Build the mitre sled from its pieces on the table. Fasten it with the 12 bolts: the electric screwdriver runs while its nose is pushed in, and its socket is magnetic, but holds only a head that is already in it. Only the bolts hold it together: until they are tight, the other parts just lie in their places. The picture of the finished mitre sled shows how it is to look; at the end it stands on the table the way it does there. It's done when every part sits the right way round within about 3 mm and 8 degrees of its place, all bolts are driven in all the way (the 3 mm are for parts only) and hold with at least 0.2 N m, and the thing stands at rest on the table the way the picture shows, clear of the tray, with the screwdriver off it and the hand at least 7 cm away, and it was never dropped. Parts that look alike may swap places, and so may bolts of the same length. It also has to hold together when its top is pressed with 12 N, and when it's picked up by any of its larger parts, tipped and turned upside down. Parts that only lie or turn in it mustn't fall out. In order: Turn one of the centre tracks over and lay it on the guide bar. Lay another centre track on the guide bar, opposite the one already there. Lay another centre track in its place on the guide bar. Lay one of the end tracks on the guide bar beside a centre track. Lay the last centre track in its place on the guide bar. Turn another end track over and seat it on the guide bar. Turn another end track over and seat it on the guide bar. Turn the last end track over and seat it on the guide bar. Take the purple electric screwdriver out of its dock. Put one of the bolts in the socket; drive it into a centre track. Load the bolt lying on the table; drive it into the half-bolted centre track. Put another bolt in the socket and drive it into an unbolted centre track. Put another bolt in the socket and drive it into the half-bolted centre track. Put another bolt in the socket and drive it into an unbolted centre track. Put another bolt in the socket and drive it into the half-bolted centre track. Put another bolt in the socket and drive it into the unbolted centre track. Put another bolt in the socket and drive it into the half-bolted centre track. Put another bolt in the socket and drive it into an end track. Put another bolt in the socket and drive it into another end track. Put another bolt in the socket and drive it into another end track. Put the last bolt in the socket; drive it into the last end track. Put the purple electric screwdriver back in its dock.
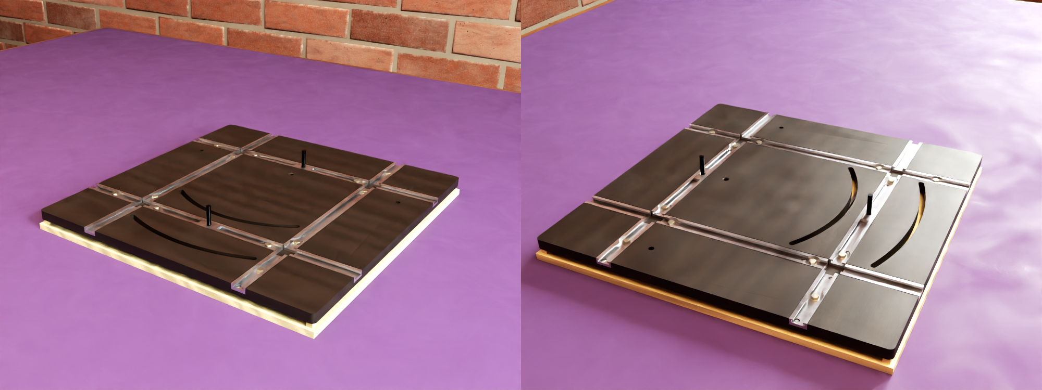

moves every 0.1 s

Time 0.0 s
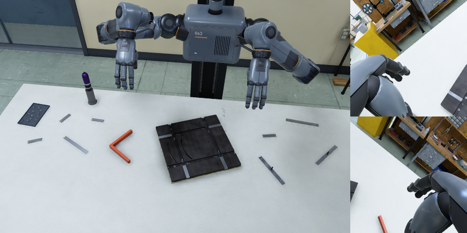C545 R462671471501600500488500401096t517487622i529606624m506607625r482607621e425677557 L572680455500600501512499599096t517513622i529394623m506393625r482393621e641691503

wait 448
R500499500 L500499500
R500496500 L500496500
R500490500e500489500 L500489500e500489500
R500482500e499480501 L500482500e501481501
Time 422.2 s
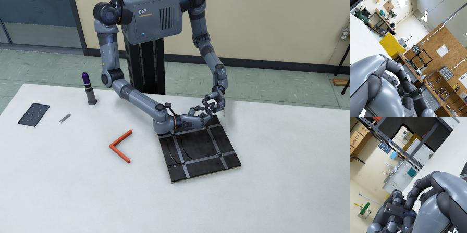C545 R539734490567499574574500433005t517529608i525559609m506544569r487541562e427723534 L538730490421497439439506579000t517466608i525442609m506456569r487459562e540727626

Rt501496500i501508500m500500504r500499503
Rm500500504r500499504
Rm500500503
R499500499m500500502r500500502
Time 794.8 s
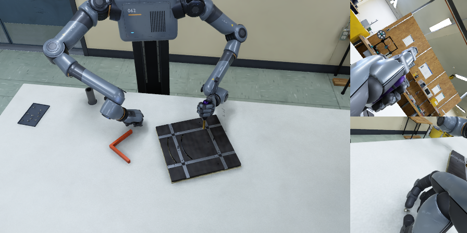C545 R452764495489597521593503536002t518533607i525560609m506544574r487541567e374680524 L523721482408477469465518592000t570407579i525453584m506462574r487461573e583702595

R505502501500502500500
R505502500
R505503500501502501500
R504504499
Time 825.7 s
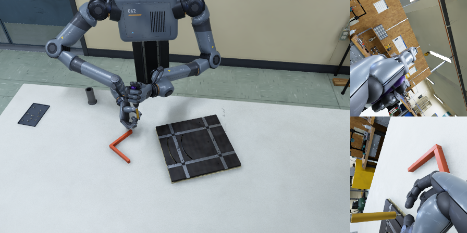C545 R461745480584493446459557429002t517533608i525560609m506543575r487541566e359701561 L447695482403474499493520598000t569406579i525453584m506463573r487462573e548725574

hold
hold
hold
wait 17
L502499500
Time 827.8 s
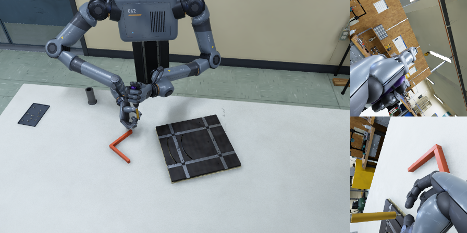C545 R461745480584493446459557429002t517533608i525560609m506543575r487541566e359701561 L447695482403474499493520598000t569406579i525453584m506463573r487462573e548725574

R499500501 L503499500
R497500502 L503499500
R493501504500499500500 L503500500500499500500
R488502506501497501500 L503500500
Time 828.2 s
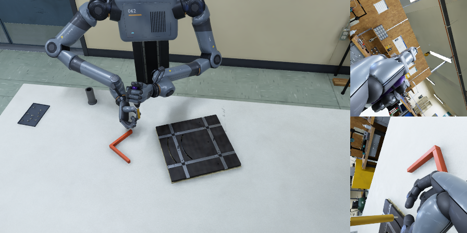C545 R459745481584493447459557428002t517533608i525560609m506543575r487541566e358700562 L448695482404474498493520598000t569406579i525453584m506463573r487462573e549725574

R482502507502493503500 L504499500500499499500
R478502507502488506500 L505499499500499499500
R475502506503482509500 L506500499500499500500
R474501505503478511500 L508500500500498500500
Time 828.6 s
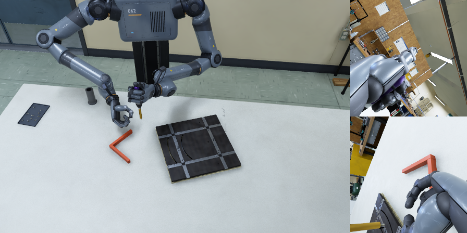C545 R451746485593502462467556424002t517533608i525560609m506543575r487541566e350686561 L450695481404474497491520598000t569406579i525453584m506463573r487462573e550725575

R473500504502475513500e488445482 L509500500
R473499503502474514500 L508500500500498499500
R472500502501474514500 L509501498
R472500503499474514500e497473497 L511501498500498500500
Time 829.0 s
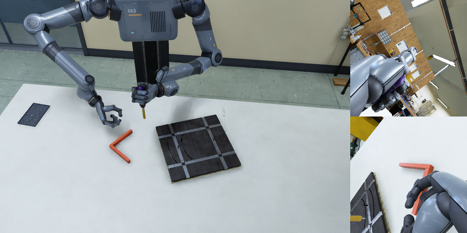C545 R439747488598522499487554417002t517533608i525560609m506543575r487541566e347666555 L454696481404474494489520597000t569406579i525453584m506463573r487462573e551725577

R473500504497474514500 L512500498499498500500e507498503
R475501504496474514500 L512500499499498500500
R476501503495474513500 L512501498500497500500
R477501504494474512500 L512504498501497499500
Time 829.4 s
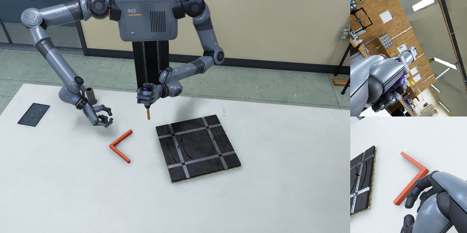C545 R428748491584542534510549413002t517533608i525560609m506543575r487541566e346661555 L460697480404474490485520597000t569406579i525453584m506463573r487462573e554724579

R477499504492474511500 L512502498500497499500
R477500505491474511500 L513502498
R477500505490474510500 L513502498500498500500
R477500506489474508500e501496496 L513503498500497500500
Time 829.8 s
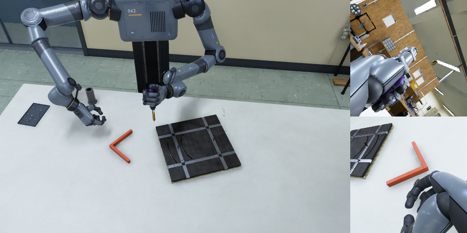C545 R416749494558560555537541416002t517533608i525560609m506543575r487541566e347660554 L465698479404474487481520596000t569406579i525453584m506463573r487462573e556723582

R476500506489474507500 L513504499500497500500e506497506
R476501506488474506500 L514504499500497500500
R476501507487474505500 L514504498500497499500
R476501508487474504500 L513505498500497499500
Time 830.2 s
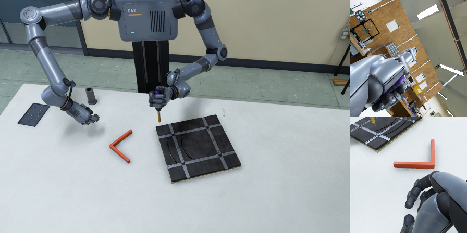C545 R405750497528576559564531430002t517533608i525560609m506543575r487541566e347658554 L471700478405474482477520595000t569406579i525453584m506463573r487462573e558722584

R476500507488475502500 L512503498500497500500
R476501509489474501500 L513505498500497500500
R475502510490473500500 L513505498
R474502510492472499500 L512505498500498499500
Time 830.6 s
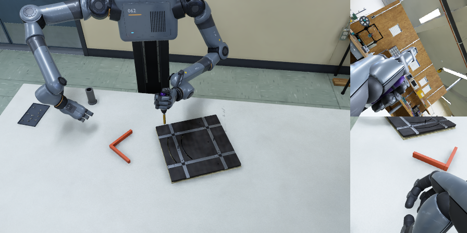C545 R393751501504586551587522456002t517533608i525560609m506543575r487541566e346657556 L477702476406474479473520594000t569406579i525453584m506463573r487462573e561721586

R474503509494472498500 L512505498500497500500
R473503509496472498500 L513505499500497500500
R472502509497472498500 L512505499500498499500
R473502508497471498500 L510506498500498499500
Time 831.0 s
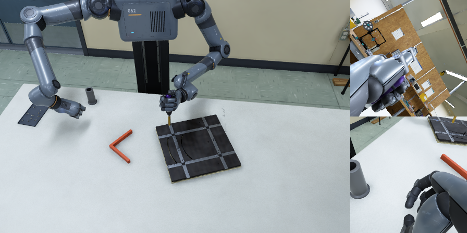C545 R380752504487590542598517495002t517533608i525560609m506543575r487541566e346659555 L483705475407474475470520593000t569406579i525453584m506463573r487462573e563720587

R474502508497471498500 L509507498500498500500
R473502508498471498500 L508507499500498500500
R472503509498471498500 L507506499
R472504509498471497500 L507506499500498499500
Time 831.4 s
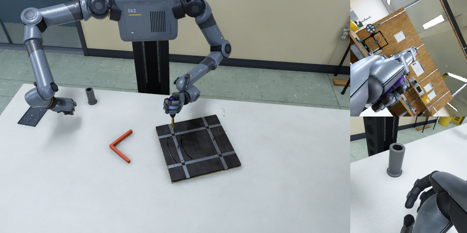C545 R368753508474592529592514537002t517533608i525560609m506543575r487541566e346660555 L486708475407474473467520592000t569406579i525453584m506463573r487462573e564719588

R472503509499471497500 L507506499
R472502509499472497500 L506506499500499500500
R472501509499472497500e499494502 L505505499500499500500
R472501510500471497500 L504505499
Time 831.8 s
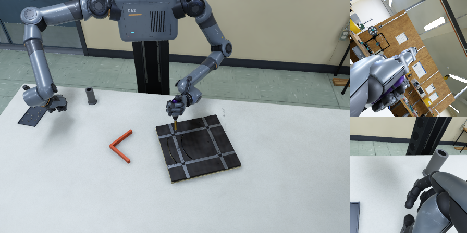C545 R355754511470594515568511572002t517533608i525560609m506543575r487541566e346659556 L489711474408474471465520591000t569406579i525453584m506463573r487462573e565719588

R473502510500471497500 L503505500
R473503510501472497500 L502504500
R472501508501472497500 L502504500500499499500
R472502508501472497500 L502505500
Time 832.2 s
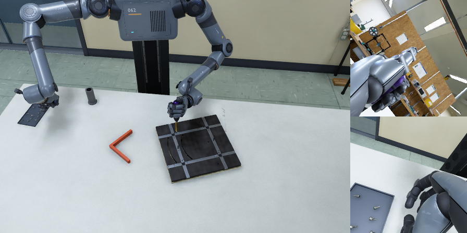C545 R342755515471596502531507595002t517533608i525560609m506543575r487541566e345657559 L490713474408474470464521591000t569406579i525453584m506463573r487462573e565718588

R474505508501475497500 L501504501
R478508507502479498500 L501503501
R484510505501484499500 L500502500
R490511504500490500500 L500502500
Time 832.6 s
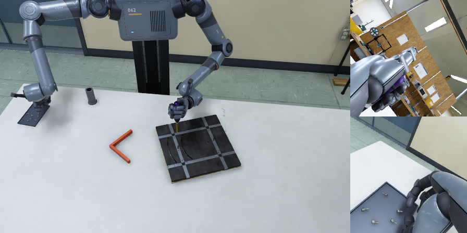C545 R333759518475597495499505600002t517533608i525560609m506543575r487541566e344656562 L491715474408474470464521591000t569406579i525453584m506463573r487462573e565718588

R494511503500495500500 L500502500
R497508501500498500500 L500502500
R499505500 L500501500
hold
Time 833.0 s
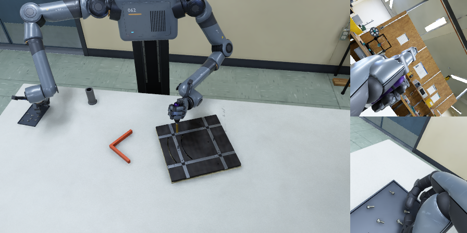C545 R331762518475597494494504600002t517533608i525560609m506543575r487541566e344658562 L491716474408474470464521591000t569406579i525453584m506463573r487462573e565718587

hold
L500500501
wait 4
R500500501
hold
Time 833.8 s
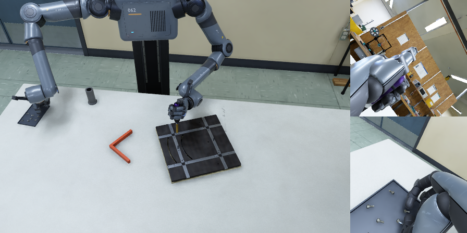C545 R331762518475597494494505600002t517533608i525560609m506543575r487541566e344658562 L491716474408474470464521591000t569406579i525453584m506463573r487462573e565718587

hold
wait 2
L501500500501500500500
hold
L500501500
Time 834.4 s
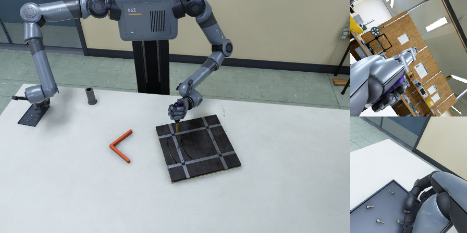C545 R331762518475597494494505600002t517533608i525560609m506543575r487541566e344658562 L491716474408474470464520591000t569406579i525453584m506463573r487462573e565718587

L499502500
L499502500
L500503500
L500504500
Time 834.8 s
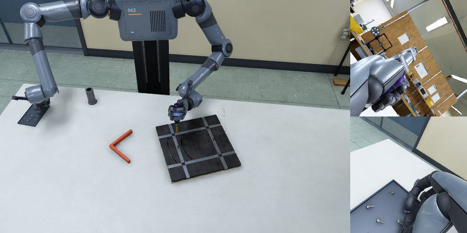C545 R331762518475597494494505600002t517533608i525560609m506543575r487541566e344658562 L491717474408474470464520591000t569406579i525453584m506463573r487462573e565718587

L500504500
L500505500
L500504500
L500499500
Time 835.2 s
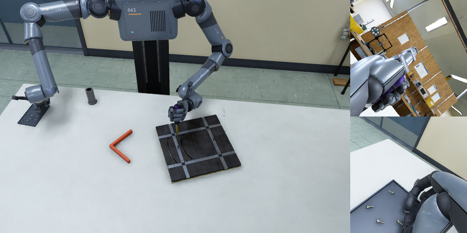C545 R331762518475597494494505600002t517533608i525560609m506543575r487541566e344658562 L491719474408474470464520591000t569406579i525453584m506463573r487462573e565718586

hold
hold
hold
hold
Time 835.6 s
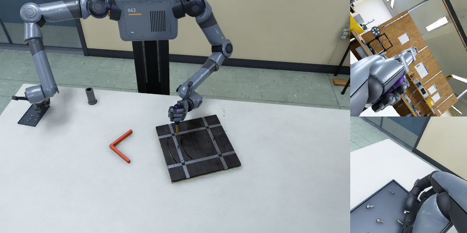C545 R331763518475597494494505600002t517533608i525560609m506543575r487541566e344658562 L491718473408474469464520591000t569406579i525453584m506463573r487462573e565718587

hold
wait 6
L500500500
L500500499
hold
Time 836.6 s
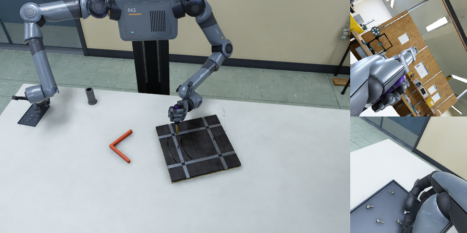C545 R331762518475597494494505600002t517533608i525560609m506543575r487541566e344658562 L491718473408474470464520591000t569406579i525453584m506463573r487462573e565718586

L501501500
L501500502
L500500502
L499500501
